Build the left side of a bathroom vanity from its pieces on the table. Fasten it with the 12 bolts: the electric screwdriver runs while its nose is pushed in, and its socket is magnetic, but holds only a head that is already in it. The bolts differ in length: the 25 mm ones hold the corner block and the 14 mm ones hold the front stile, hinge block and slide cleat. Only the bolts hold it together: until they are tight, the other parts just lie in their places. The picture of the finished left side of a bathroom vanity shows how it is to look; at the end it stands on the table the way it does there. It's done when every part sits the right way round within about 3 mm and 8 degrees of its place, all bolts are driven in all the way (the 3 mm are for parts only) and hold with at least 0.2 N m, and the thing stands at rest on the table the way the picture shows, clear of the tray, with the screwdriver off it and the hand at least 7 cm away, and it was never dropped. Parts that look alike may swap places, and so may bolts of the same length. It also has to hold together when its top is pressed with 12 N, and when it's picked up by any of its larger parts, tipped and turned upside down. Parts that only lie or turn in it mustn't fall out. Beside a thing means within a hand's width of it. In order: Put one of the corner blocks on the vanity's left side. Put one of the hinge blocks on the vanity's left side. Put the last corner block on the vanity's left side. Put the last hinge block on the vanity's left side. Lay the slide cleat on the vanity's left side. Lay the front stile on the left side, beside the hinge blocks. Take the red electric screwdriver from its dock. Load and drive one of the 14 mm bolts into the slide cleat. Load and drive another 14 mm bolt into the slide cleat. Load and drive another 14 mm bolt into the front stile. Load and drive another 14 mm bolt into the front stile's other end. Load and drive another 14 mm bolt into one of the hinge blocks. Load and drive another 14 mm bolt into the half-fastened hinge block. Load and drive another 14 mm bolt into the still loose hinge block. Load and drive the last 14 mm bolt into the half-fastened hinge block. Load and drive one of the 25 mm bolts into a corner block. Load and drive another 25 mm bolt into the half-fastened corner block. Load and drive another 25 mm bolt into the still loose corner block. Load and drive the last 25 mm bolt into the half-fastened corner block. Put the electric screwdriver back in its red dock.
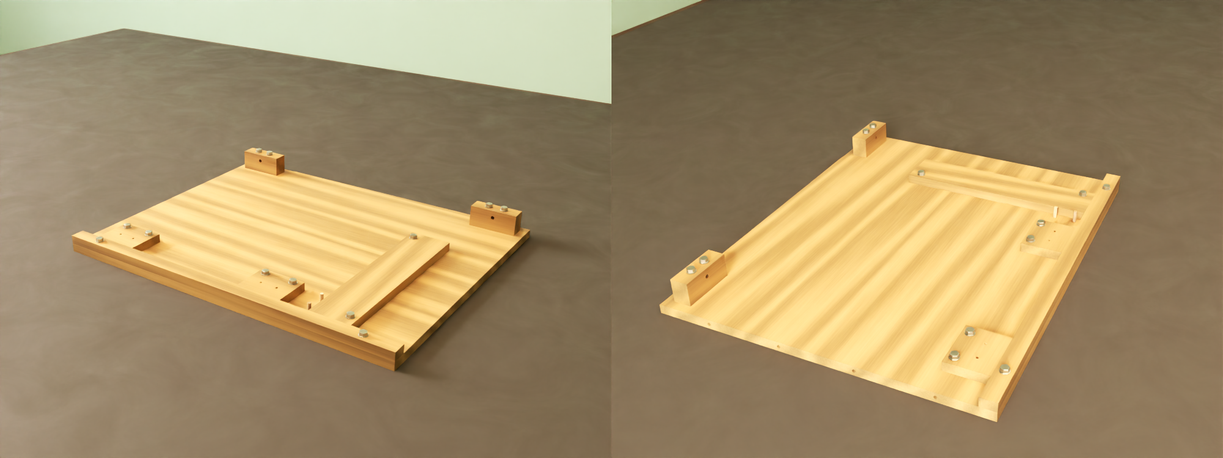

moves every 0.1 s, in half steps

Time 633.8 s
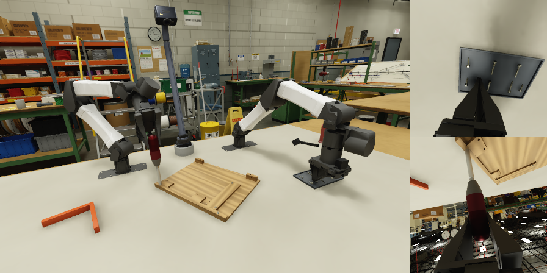C519 R453560394538558428586506551035 L594599399498600501596501528001

R448584539526492540500
R448586541
hold
R446586541527492542500
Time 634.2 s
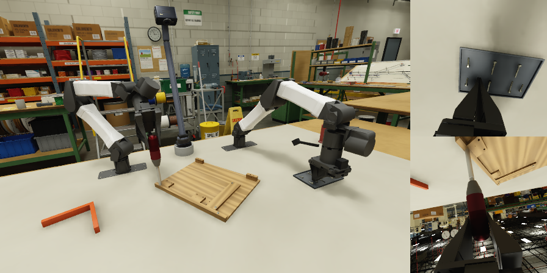C519 R454560395538558428586506551035 L594599399498600501596501528001

R444588542
hold
R444588542
hold
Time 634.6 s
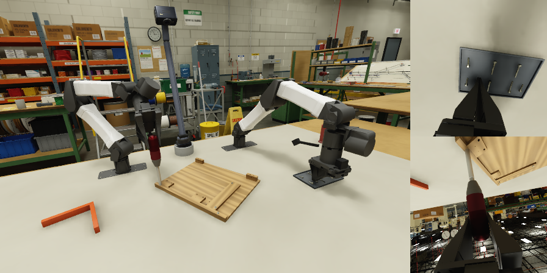C519 R454560395538558428586506551035 L594599399498600501596501528001

hold
hold
hold
hold
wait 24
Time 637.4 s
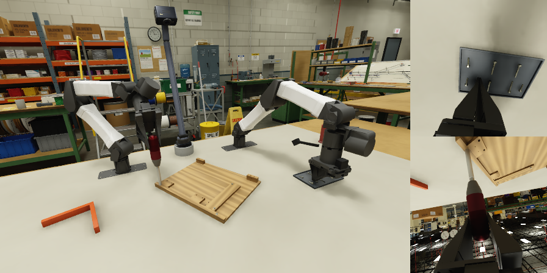C519 R454560395539558429586506551035 L594599399498600501596501528001

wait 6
R446582539526494540500
R462556525520496529500
R482526515513496519500
R492512507508498512500
R498502501504498505500
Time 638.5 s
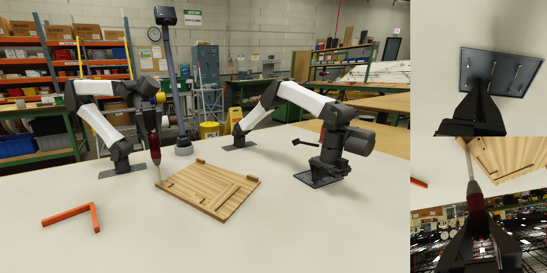C519 R454559394538559428586507551035 L594599399498600501596501528001

R501494496504500499500
R504488488503500497500
R506486481506500494500
R504484475509500491500
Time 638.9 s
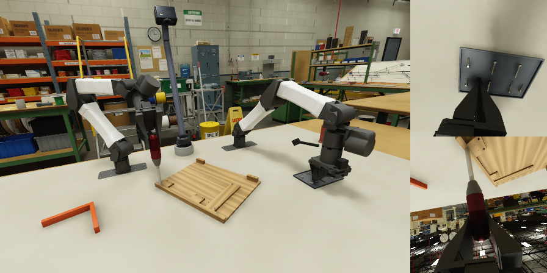C519 R454558393538561431586504551035 L594599399498600501596501528001

R503484465513502489500
R503486459520502489500
R503488453524500490500
R503492451526500489500
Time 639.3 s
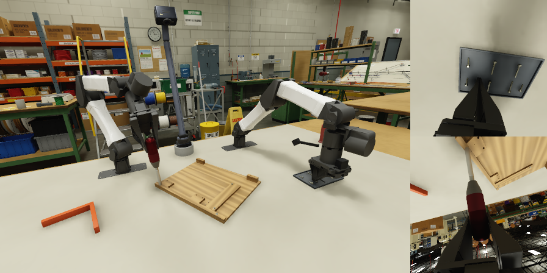C519 R453559387540570441586494551035 L594599399498600501596501528001

R502494449528500489500
R502498449528500489500
R501500447528500489500
R502500449525500487500
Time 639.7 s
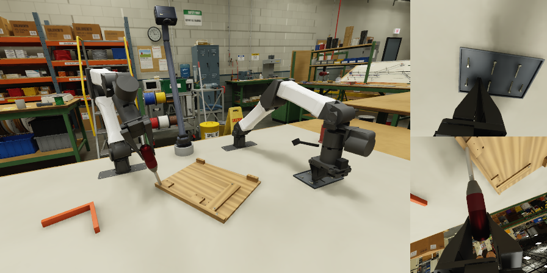C519 R453561381543579456585481548035 L594599399498600501596501528001

R503500453523500488500
R505498458520500489500
R508494466517500488500
R509490472513500487500
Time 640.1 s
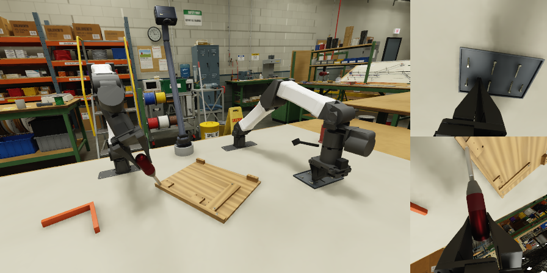C519 R452565374545585473585468542035 L594599399498600501596501528001

R511486477511500488500
R515484480511498488500
R514486485509498489500
R513488487509500489500
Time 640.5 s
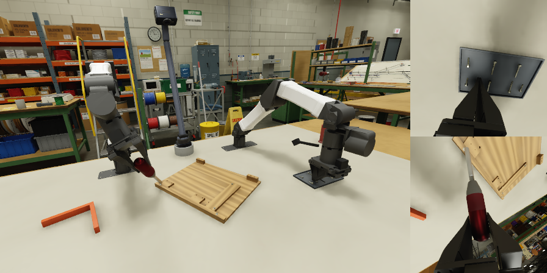C519 R452566371547586481584462539035 L594599399498600501596501528001

R511486490
hold
hold
hold
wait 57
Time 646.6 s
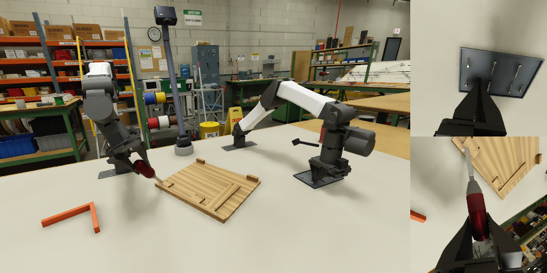C519 R452567371548586484584460537035 L594599399498600501596501528001

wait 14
R513480496 L497504499500500500500
R517474494 L497492497
R524466490497500491500 L492480494497502499500
R542458482492498488500 L482466485492506496500
R564450477489496485500 L469456477484510495500
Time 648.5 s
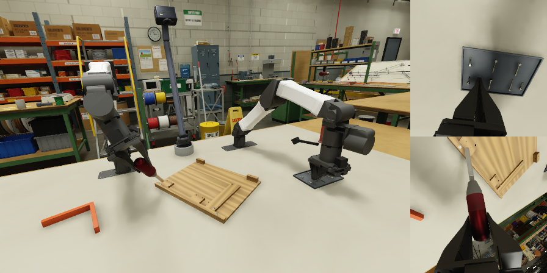C519 R454564369549586484583460538035 L592596398499600499596501526001

R589446475485494482500 L447450469476516491500
R607444473486492477500 L428450467467522490500
R620446475485492475500 L411456468461526490500
R628446478485492475500 L400462479457528491500
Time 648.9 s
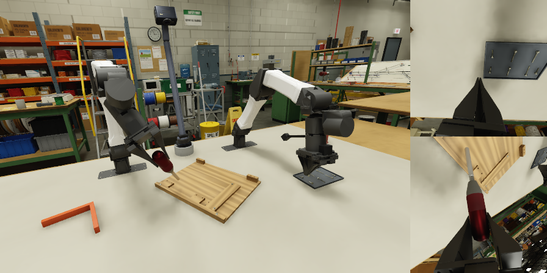C519 R471558365556580481578456544035 L580588392503598479599499514001

R630444486487492473500 L396468491457530491500
R631442494488490470500 L392474504457532491500
R632440502488490470500 L392480517456532494500
R632438511490490470500 L394486531456530496500
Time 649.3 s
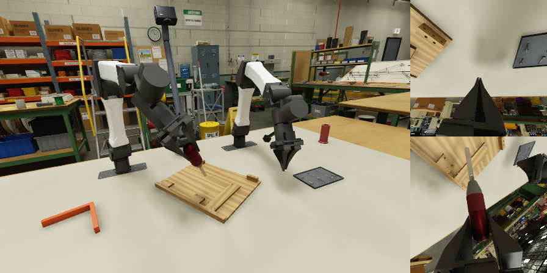C519 R492553365565573480571450550035 L560582391501587451600495494001

R633432519490490470500 L396490543455530498500
R629430526491490467500 L403494549457532497500
R620430532491490467500 L414498552460530499500
R606434534494490468500 L429500547466524501500
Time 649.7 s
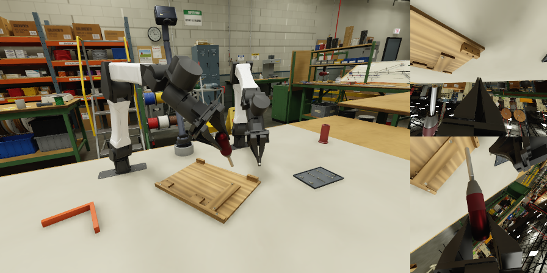C519 R514548370574564483562443555035 L541580399491570429597489477001

R586440530495492472500 L445500537475518502500
R565448523494494477500 L463496523484512501500
R541456516 L480494509
R526458508 L490494501
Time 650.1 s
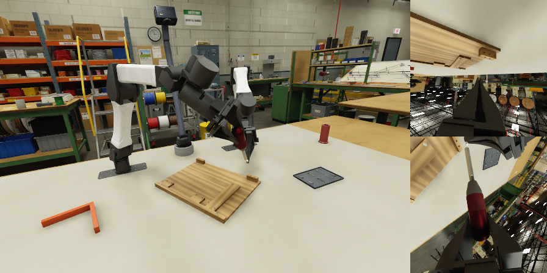C519 R524547375578560486557440556035 L533580404484561422595487470001

R520460502494498483500
hold
hold
hold
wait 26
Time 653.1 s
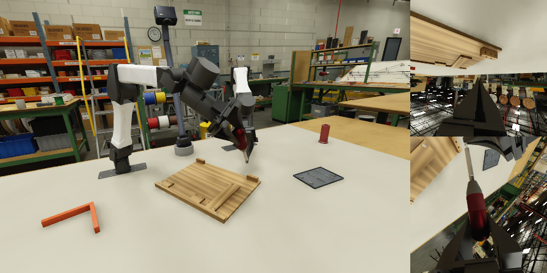C519 R524548376578560486556440557035 L533580404483561422594487470001

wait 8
L499496498
L503494497
R516452499 L503490495
L498490494
L496490493
L498492494
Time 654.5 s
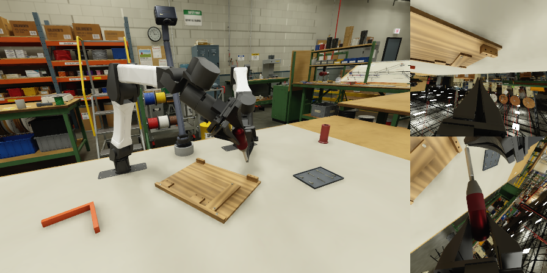C519 R524548375578560486557440557035 L533579403483560422594487470001

R515454501 L497490492
R515460506497498486500 L496486489496500501500
R512468511500496487500 L494478481490502501500
R512468517503494489500 L494472477485502501500
R512470523504492488500 L493470473
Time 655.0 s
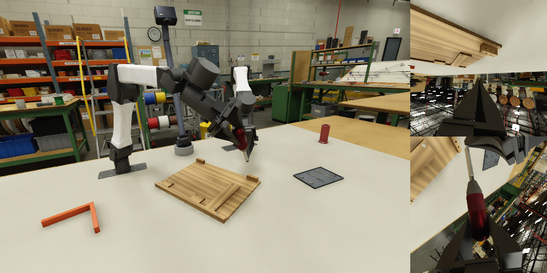C519 R524548376579560486556440557035 L533578402483560422594487470001

R513468527506492487500 L492470471
R513470532509492489500 L492468469490502501500
R514470535509490489500 L491462467492502501500
R511472540511488490500 L490456463494502500500
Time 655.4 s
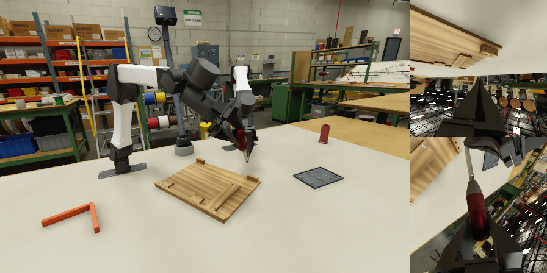C519 R524548376579560487556439557035 L533579402484564425594487469001

R510470543513486487500 L490452459490504501500
R509470546512482485500 L491448454487508504500
R510472547511476482500 L491450454484512508500
R512472549508472478500 L490452457483518512500
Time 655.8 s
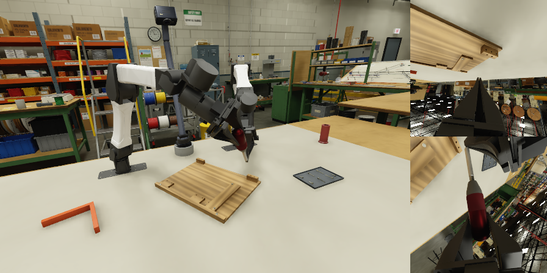C519 R524548376581558488553438558035 L533578402482569430594491466001

R515470550506470475500 L492452456482520515500
R514468548504468475500 L492452458482522515500
R511468547504468473500 L490454459482524515500
R511468545504466473500 L492456458482524516500
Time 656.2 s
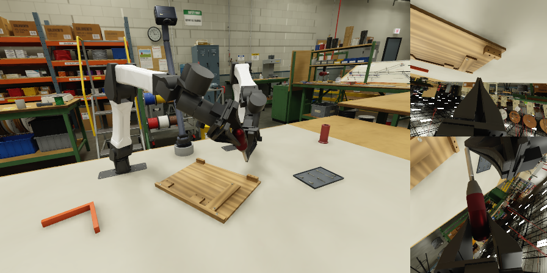C519 R524548376586550496540436566035 L533578402468570436590500456001

R508468544504468473500 L493460460482524516500
R508468544503468476500 L492460463482524516500
R510476543503468478500 L492462465484524516500
R510482541503468478500 L492464465486524515500
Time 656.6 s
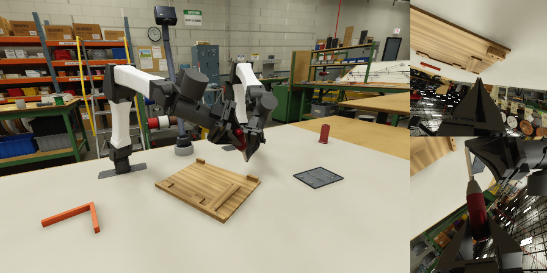C519 R524548376591541504526436572035 L532578402454568443583511445001

R508482537503468478500 L495468466486522515500
R508484537504470482500 L493468466485520513500
R506488536506476485500 L492466465489518506500
R503492535506480492500 L492464465491516499500
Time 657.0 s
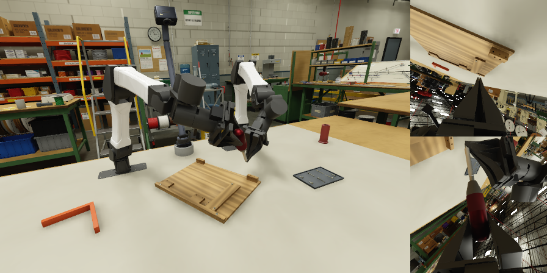C519 R524548376593534512513437576035 L532578402444567452576519438001

R504498530 L496464463492512496500
R504496524505488496500 L497468467494508494500
R504484513500492494500 L501478477496504493500
R503472503497496491500 L503490489497502497500
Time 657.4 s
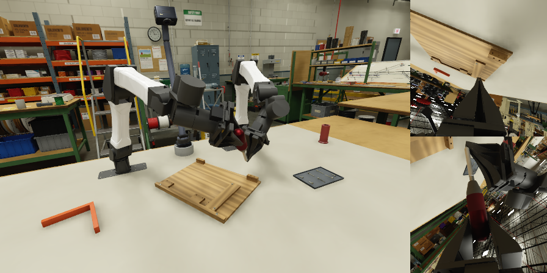C519 R525547376594532513511437577035 L532578403445574460574521437001

R505462496494498487500 L503502501501500497500
R506452494491498484500 L501508510506500498500
R506452494
L501508510
R506450494489498485500
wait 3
R506450494
R507450496 L503506508506500498514
R508450497491498484500 L501502504502500499510
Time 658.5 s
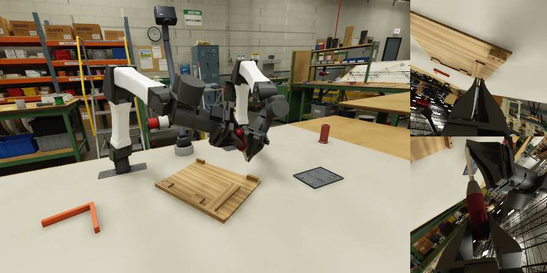C519 R525547376594532513511438577035 L533578403446574460575521437015

R506452498493498485500 L502500499500500500500
L499500498
hold
hold
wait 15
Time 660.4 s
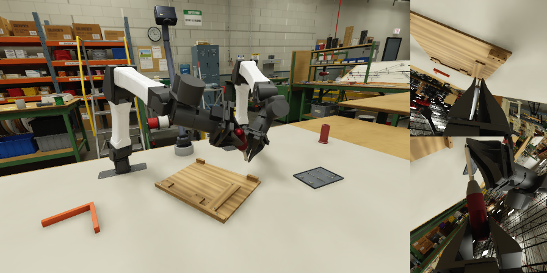C519 R525547376594532513511438577035 L533578403446574460575521437011

hold
hold
hold
hold
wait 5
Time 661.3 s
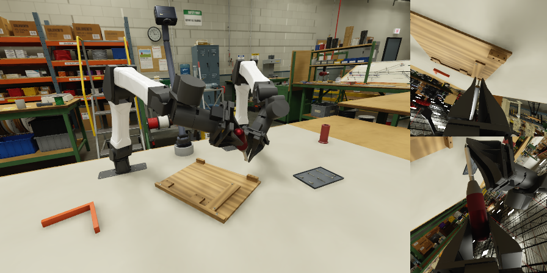C519 R525547376594532513511438577035 L533578403446574460575521437011

hold
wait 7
R504448501 L505494503
R504442499 L511488507
R503436503491498486500 L524490509504496499500
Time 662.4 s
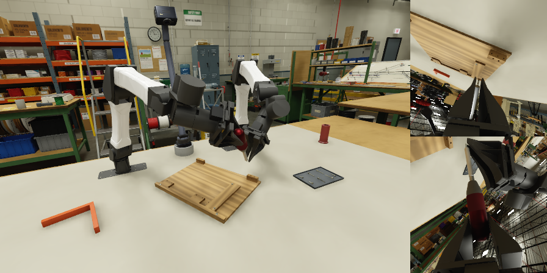C519 R524547375594532513511437577035 L534578403446574461575521437011

R501428508487500487500 L536494507508488497513
R489426518485508492500 L549500503515480493500
R476424535482514497500 L561508499522472491500
R460426558478520503500 L574518494530464490500
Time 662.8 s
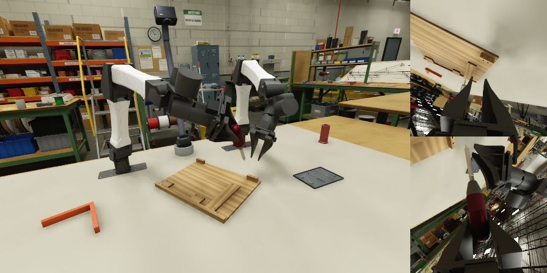C519 R522545377593536507517440578035 L540577404451578461581523445024

R442436572475524508500 L580526494534458489500
R428448575474528511500 L584530493537456485500
R417460566472530511500 L583532496537454485500
R408470552472530511500 L584534499537454484500
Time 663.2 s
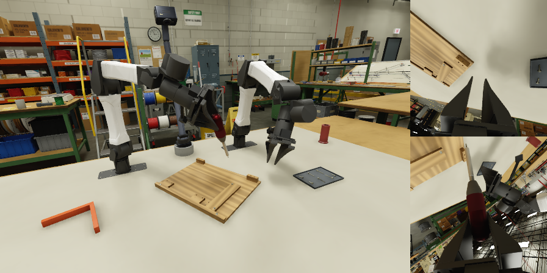C519 R507541392585550484541458581035 L557583403470591470595524479024

R402476541472528510500 L586534505537454484500
R403480530471526508500 L585534509534454482500
R403482524470524506500 L584534512534454482500
R402484516468524506500 L579532516532456483500
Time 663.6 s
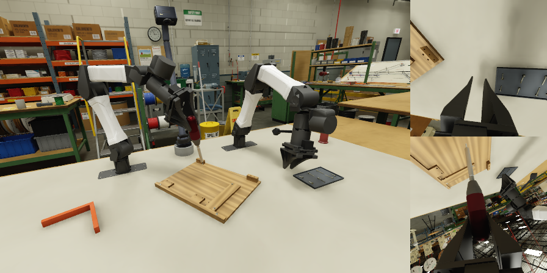C519 R486545399571559461560479577035 L573589404488598486598514513024

R402486510470522504500 L571528516528462484500
R408490501472520503500 L553520514521472489500
R419492498473518501500 L537514511516480491500
R441492494476514497500 L521508506
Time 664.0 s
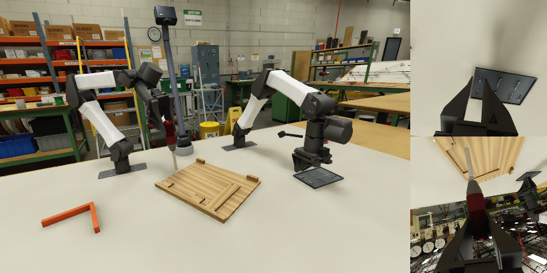C519 R465549401558559444570499571035 L584593407498600499594503533024

R466492492480512492500
R489488491 L504504501502498499500
R505484490
R514476491
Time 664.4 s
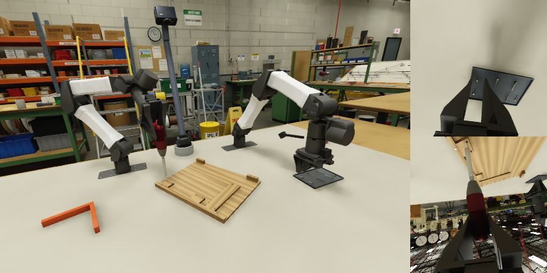C519 R459553401553558438573506568035 L585593407499600501594501535024

hold
hold
hold
hold
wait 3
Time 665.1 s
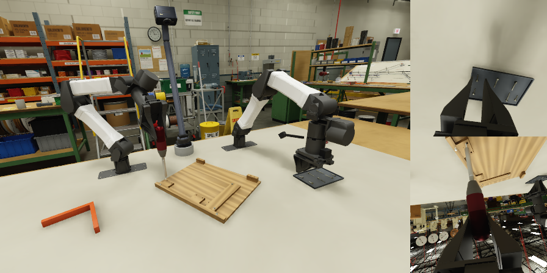C519 R459554401554558438573506568035 L585593407499600500594501535024

hold
hold
hold
hold
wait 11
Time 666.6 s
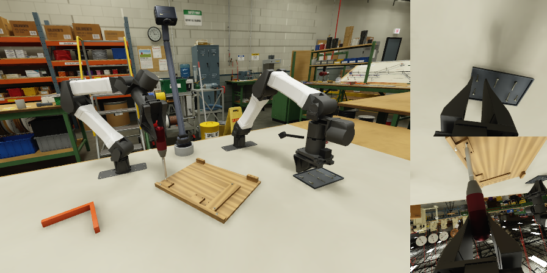C519 R459554401554558438573506568035 L585593407499600500594501535024

hold
hold
hold
hold
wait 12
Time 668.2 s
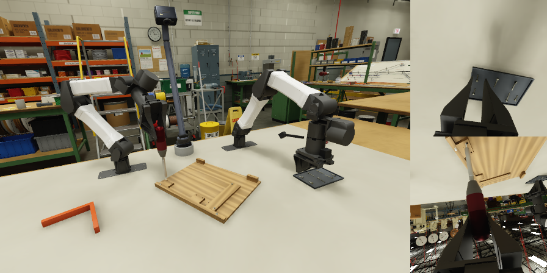C519 R459554401554558438573506568035 L585593407499600500594501535024

hold
hold
hold
hold
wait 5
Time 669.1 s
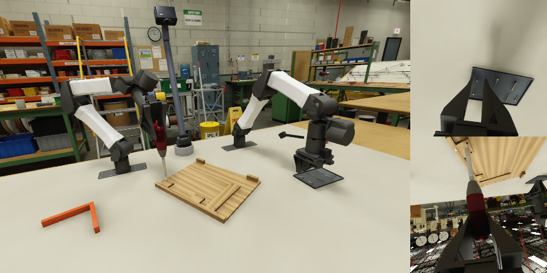C519 R459554401554558438573506568035 L585593407499600500594501535024

hold
hold
hold
hold
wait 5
